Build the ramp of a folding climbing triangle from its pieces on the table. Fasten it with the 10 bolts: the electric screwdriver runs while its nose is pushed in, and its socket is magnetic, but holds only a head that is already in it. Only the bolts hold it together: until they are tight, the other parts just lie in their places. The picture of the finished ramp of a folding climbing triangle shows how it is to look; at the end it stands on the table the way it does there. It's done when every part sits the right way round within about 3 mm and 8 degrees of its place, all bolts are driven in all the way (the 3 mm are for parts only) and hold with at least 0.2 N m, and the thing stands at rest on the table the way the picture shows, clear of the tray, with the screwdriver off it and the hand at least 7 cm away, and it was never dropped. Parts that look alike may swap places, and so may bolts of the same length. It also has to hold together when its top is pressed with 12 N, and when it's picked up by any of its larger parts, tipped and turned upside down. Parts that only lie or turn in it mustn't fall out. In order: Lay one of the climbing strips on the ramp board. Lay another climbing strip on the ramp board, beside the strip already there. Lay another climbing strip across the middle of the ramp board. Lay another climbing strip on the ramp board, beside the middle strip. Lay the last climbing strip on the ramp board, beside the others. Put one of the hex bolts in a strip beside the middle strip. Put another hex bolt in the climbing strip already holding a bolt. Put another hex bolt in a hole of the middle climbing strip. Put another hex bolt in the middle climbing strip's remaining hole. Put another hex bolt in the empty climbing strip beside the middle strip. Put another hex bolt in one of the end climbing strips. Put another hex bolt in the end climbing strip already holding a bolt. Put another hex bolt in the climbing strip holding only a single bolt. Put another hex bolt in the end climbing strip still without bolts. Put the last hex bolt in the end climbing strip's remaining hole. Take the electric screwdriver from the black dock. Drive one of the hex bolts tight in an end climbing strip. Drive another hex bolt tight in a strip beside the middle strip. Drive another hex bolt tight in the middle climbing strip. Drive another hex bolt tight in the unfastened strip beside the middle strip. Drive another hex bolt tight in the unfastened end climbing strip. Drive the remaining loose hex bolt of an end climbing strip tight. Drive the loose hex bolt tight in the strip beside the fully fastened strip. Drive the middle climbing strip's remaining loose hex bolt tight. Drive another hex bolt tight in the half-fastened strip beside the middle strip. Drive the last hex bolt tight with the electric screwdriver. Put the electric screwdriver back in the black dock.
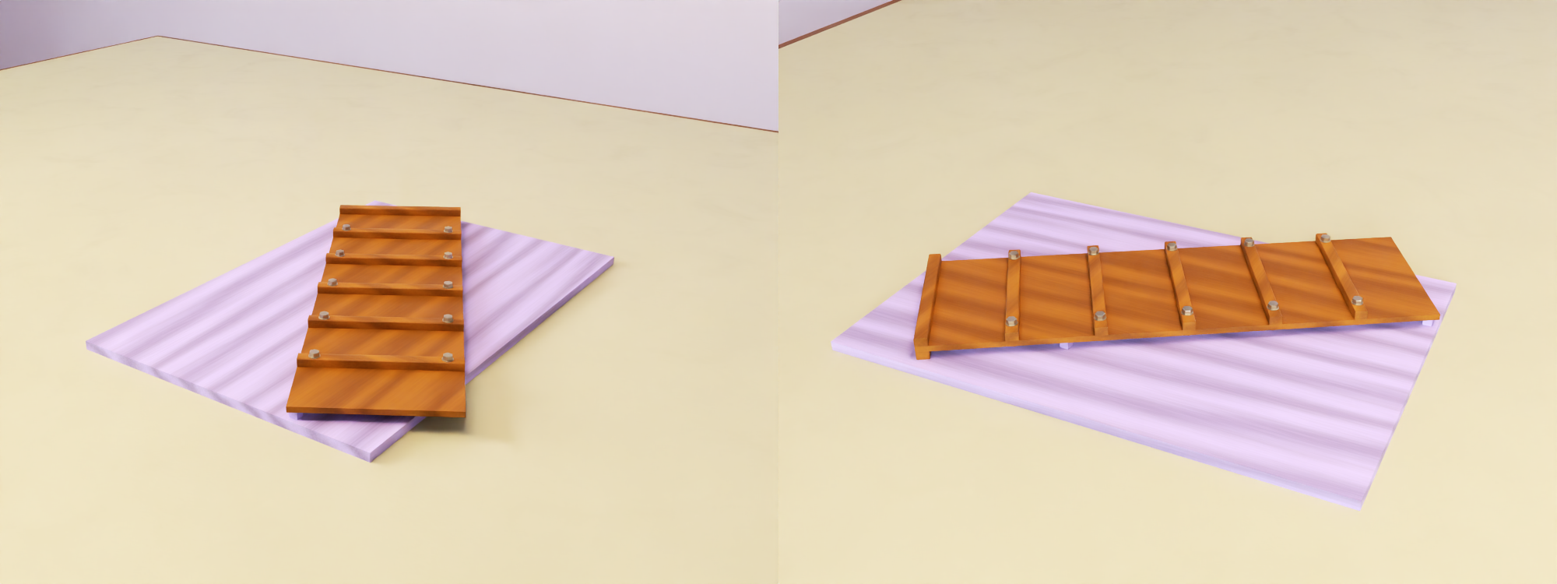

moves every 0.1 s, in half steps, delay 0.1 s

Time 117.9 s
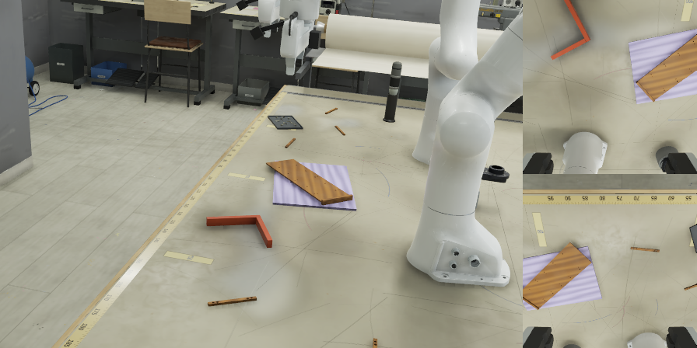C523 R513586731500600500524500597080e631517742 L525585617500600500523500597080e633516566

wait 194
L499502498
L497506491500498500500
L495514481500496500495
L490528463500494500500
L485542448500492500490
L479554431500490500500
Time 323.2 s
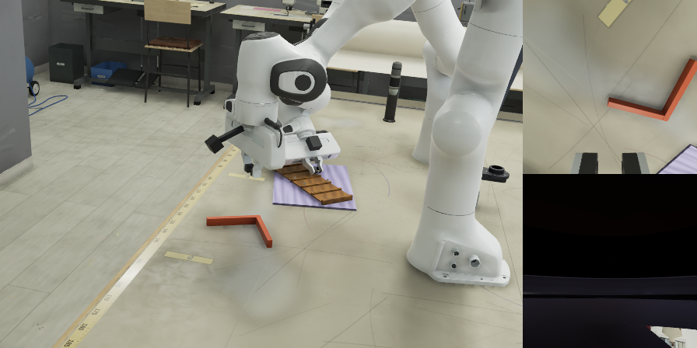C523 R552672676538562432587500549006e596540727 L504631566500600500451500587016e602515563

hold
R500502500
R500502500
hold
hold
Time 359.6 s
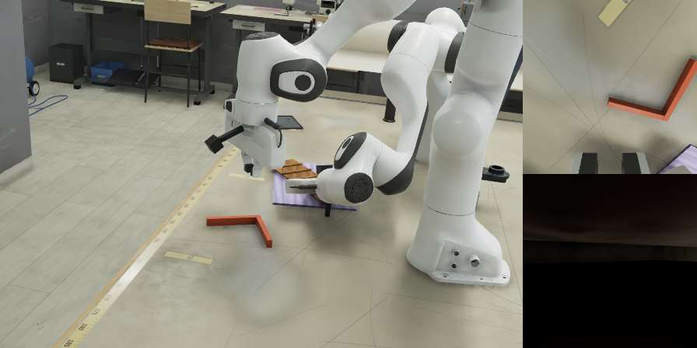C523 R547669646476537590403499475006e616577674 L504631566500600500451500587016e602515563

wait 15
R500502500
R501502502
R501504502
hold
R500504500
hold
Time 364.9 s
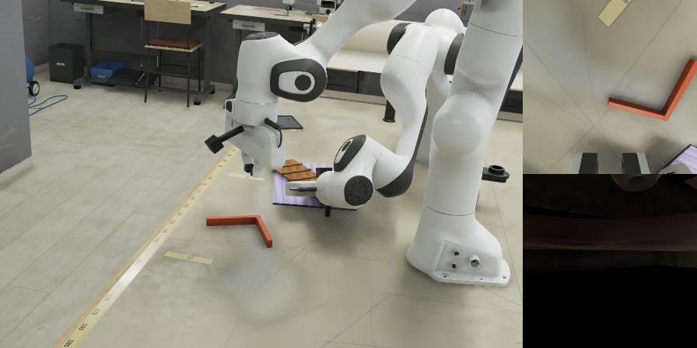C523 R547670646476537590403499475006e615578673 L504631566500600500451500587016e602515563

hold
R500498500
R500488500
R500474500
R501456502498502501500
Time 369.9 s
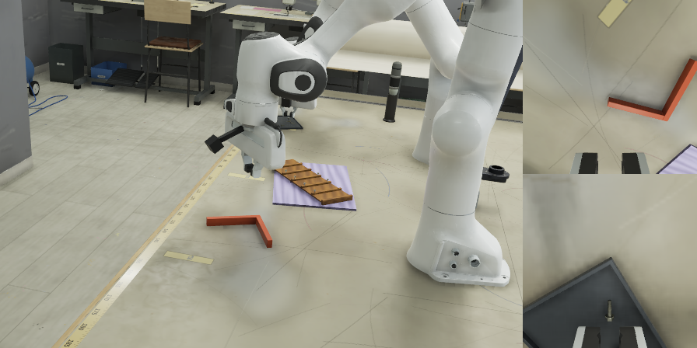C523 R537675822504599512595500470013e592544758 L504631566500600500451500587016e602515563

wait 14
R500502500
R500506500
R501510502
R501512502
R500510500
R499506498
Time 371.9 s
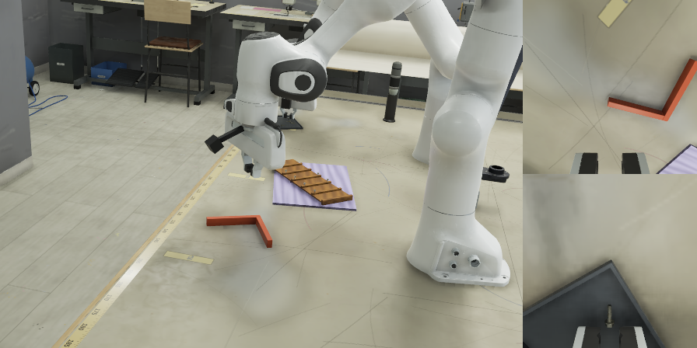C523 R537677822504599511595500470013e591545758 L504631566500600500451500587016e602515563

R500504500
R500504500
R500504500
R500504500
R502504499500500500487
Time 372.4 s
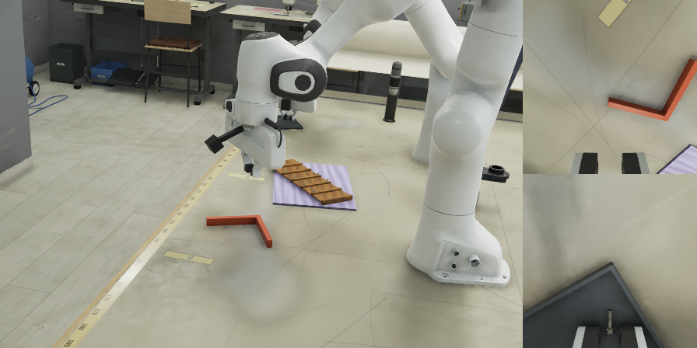C523 R537678822503599512595500470013e591546759 L504631566500600500451500587016e602515563

hold
hold
hold
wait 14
R500498500
R500488500
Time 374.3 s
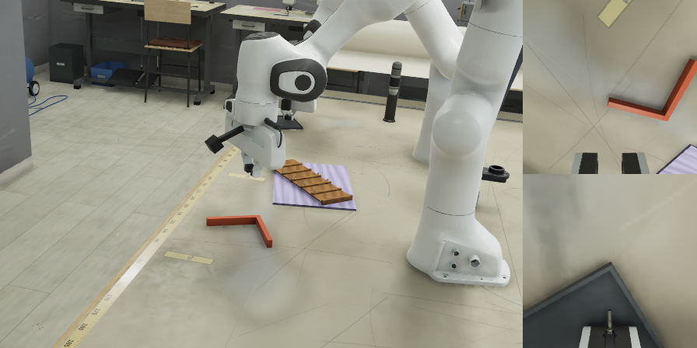C523 R537678822504599511595500470006e591545759 L504631566500600500451500587016e602515563

R499468498500498500500
R497446497
R492436490500492500500
R489442476501478497500
R486454458503464497500
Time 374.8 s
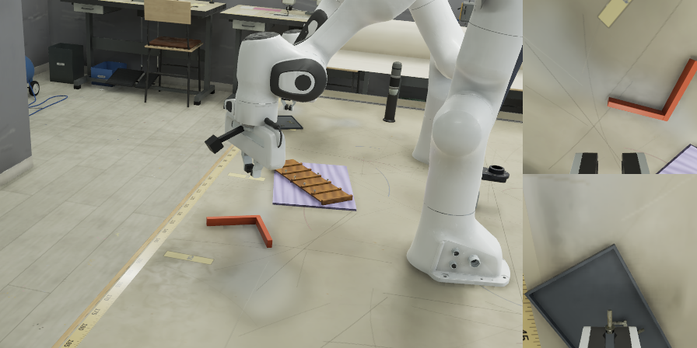C523 R535666819503599512597500478006e598537755 L504631566500600500451500587016e602515563

R483460438504452499500
R479462427506442498500
R478464425507436497500
R478466423507434495500
R479466420507436495500
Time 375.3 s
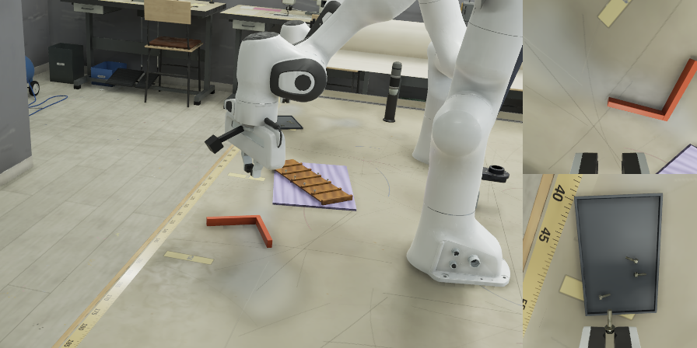C523 R530656801497598518595497531006e606529749 L504631566500600500451500587016e602515563

R480468418509436497500
R483470419509436497500
R485472420509436495500
R487474419511436494500
R489478419513434495500
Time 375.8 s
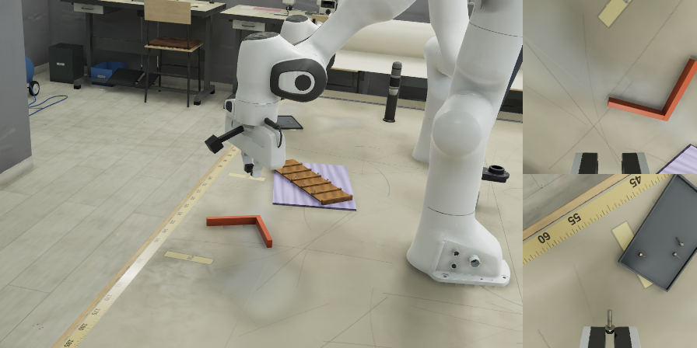C523 R526648779489597523560488579006e615524744 L504631566500600500451500587016e602515563

R490480416514436497500
R490480416514436497500
R494482415515436494500
R496484416517438494500
R498486415519438495500
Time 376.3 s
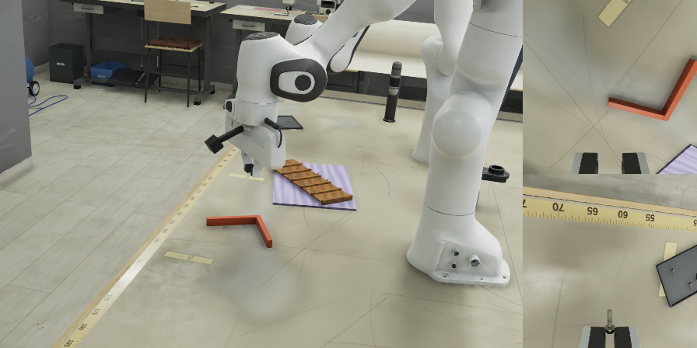C523 R524643757478594527505473596006e621521741 L504631566500600500451500587016e602515563

R501490416520438497500
R503492416520438497500
R506494414522438496500
R508496414524440495500
R511500415526440497500
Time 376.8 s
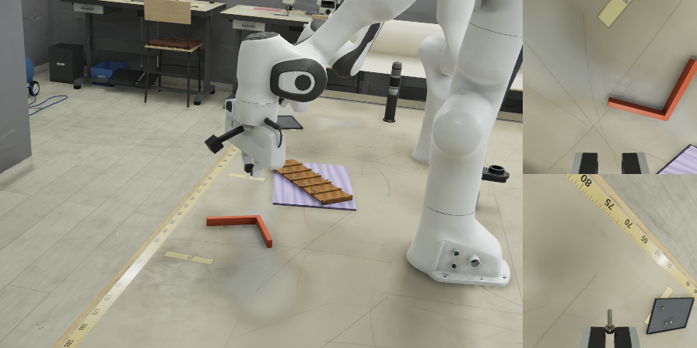C523 R525641734465588530452455575006e625519737 L504631566500600500451500587016e602515563

R514502418526442497500
R518504416529442498500
R520504418531444497500
R523506419531446497500
R526508420533448498500
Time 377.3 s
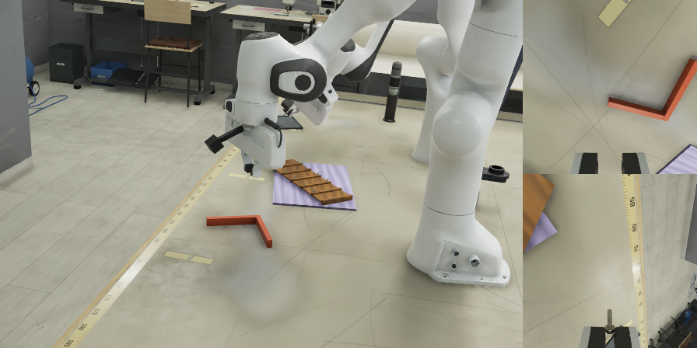C523 R530642713450581531423442526006e626520732 L504631566500600500451500587016e602515563

R527512419536448499500
R528516421537448501500
R531518422539450501500
R534518419541452502500
R539518417542454504500e507512450
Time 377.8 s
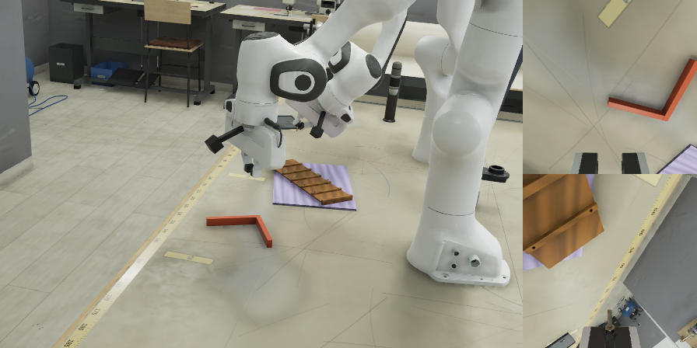C523 R537645692435569531424443467006e626521723 L504631566500600500451500587016e602515563

R545522419544456505500
R548524422544458505500
R549528424547460506500
R551530425547462506500
R554530428548464508500
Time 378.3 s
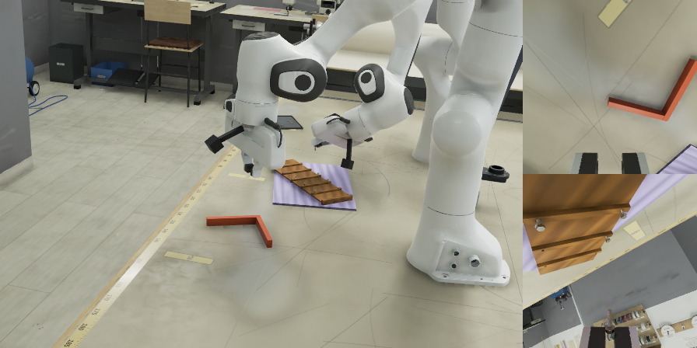C523 R550652671421553529448465422006e627526709 L504631566500600500451500587016e602515563

R554530433548466508500
R553530435546470508500
R545532445538478509500
R535536461526486507500
R520538480517490504500
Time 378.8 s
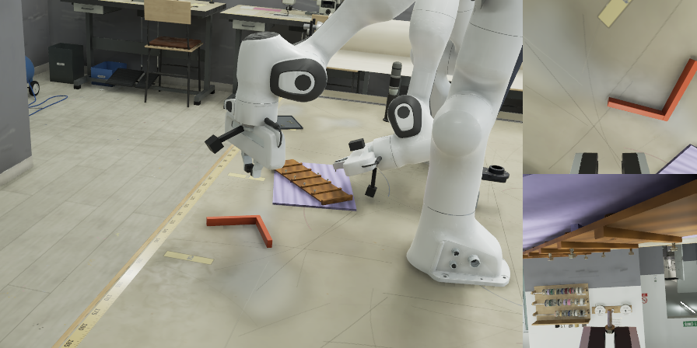C523 R562660656411537526470496405006e630536693 L504631566500600500451500587016e602515563

R507536491
R501532497502498499500
R500524500
R500514500
R500506500
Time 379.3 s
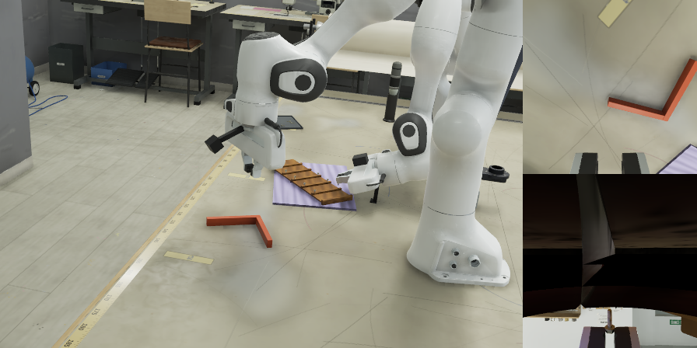C523 R563668655410536525473499404006e628541688 L504631566500600500451500587016e602515563

hold
hold
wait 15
R502504499
R502506499
R502506499
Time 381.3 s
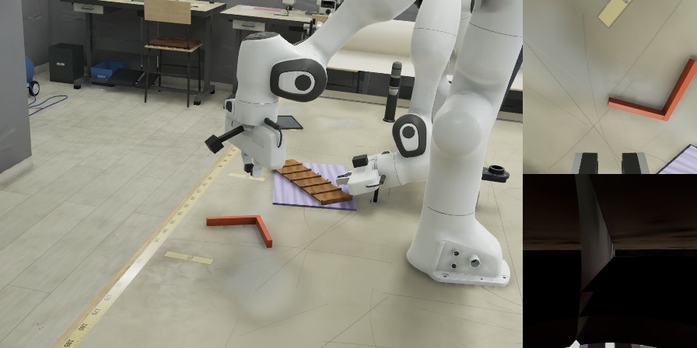C523 R563668655410536525472499404006e628541688 L504631566500600500451500587016e602515563

R500504500
hold
R500502500
R498502501
hold
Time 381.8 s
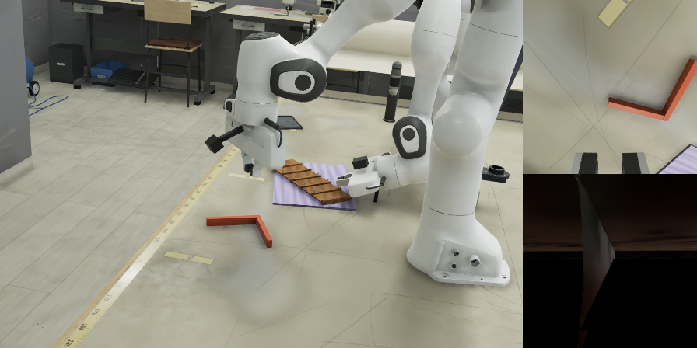C523 R563669655410536525473499404006e628542687 L504631566500600500451500587016e602515563

R500500500
R502500499
hold
R501502502
hold
R500504500
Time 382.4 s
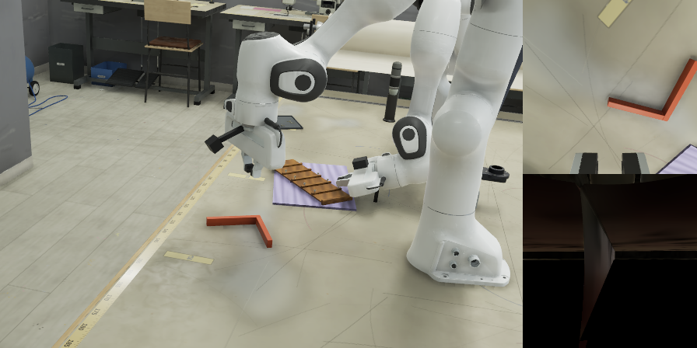C523 R563669655410536525473499404006e628542687 L504631566500600500451500587016e602515563

R499504498
hold
hold
hold
hold
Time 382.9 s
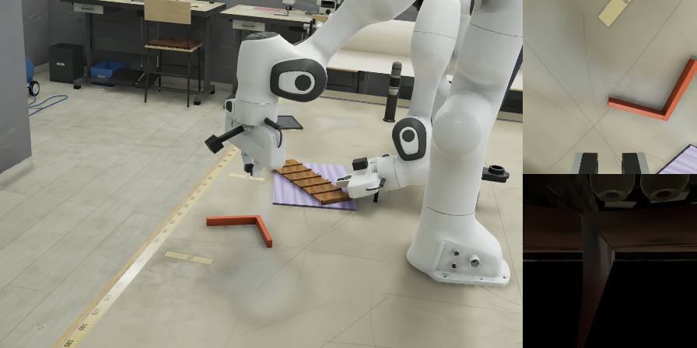C523 R563670655410536525473499404006e628543687 L504631566500600500451500587016e602515563

hold
hold
hold
hold
hold
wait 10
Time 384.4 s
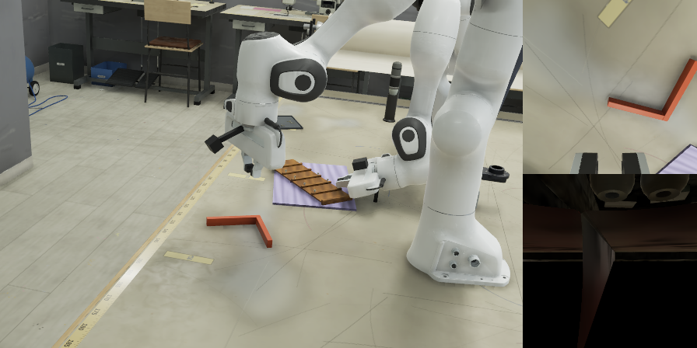C523 R563670655410536525473499404006e628543687 L504631566500600500451500587016e602515563

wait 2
R500500500503500501515
R500500500503500501507
R500500500500500500500
hold
R500498500
R500488500
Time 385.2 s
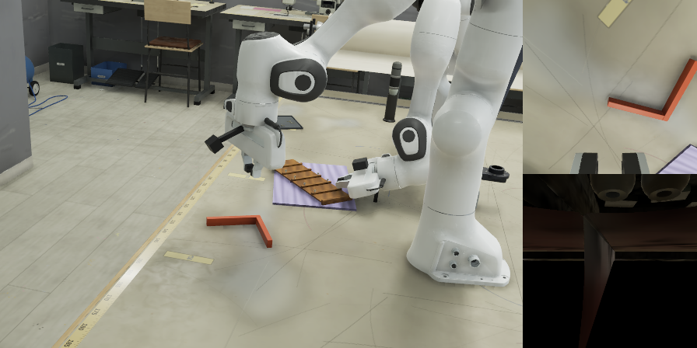C523 R563670655410536525473499404013e628543687 L504631566500600500451500587016e602515563

R500476500
R501454502497500499500
R501438504493502498500
R500430506484506497500
R502432510474512495500
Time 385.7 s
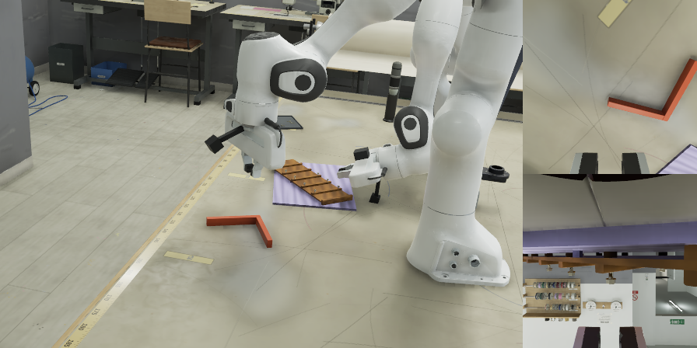C523 R563659655411537525472496404013e631533696 L504631566500600500451500587016e602515563

R500426517460520491500
R500422523451526488500
R497420531446530486500
R494426534444534482500
R489432538444538482500
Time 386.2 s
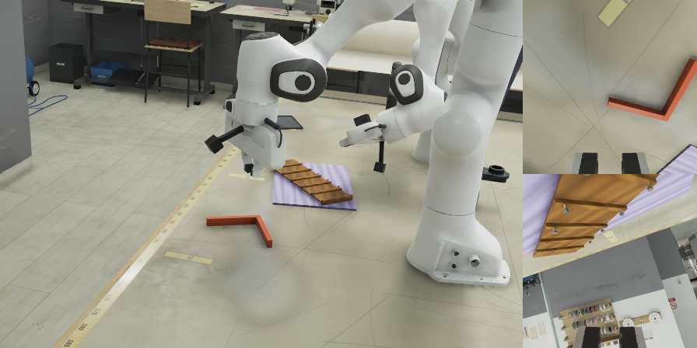C523 R564640661420555523452463420013e638519719 L504631566500600500451500587016e602515563

R489438540446540482500
R489444545447542479500
R490450547449546478500
R488454547453548477500
R488458549455548476500e524496566
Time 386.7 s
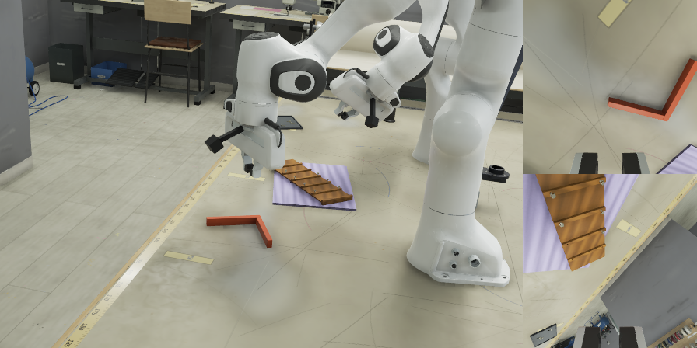C523 R561625672440578518421447469013e647514740 L504631566500600500451500587016e602515563

R485466552457550476500
R483472551460552474500
R481476552464556473500
R482478554469556473500
R482484556472556472500
